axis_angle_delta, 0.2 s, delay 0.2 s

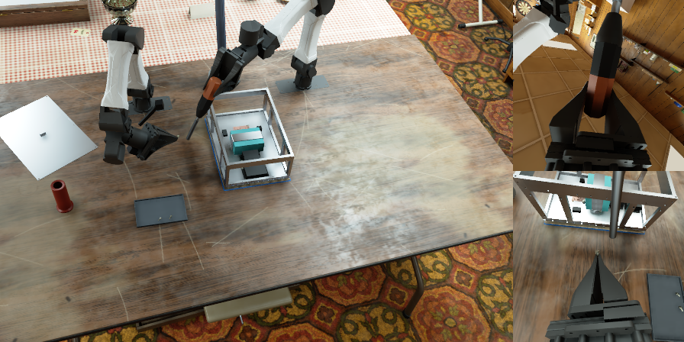R 323 -238 865, 3 78 -62, 96 15 24, 2. L 324 -126 1044, 66 -75 7, 75 64 -19, 34. Camera 1401 -410 2071, -58 25 -78, 29 95 9

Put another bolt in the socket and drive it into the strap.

right position: 2.1 1.7 -0.1; rotation: 0.32 0.75 -0.59 8.7; gripper: 0.0
left rotation: 0.89 0.41 -0.18 0.1; gripper: 2.4
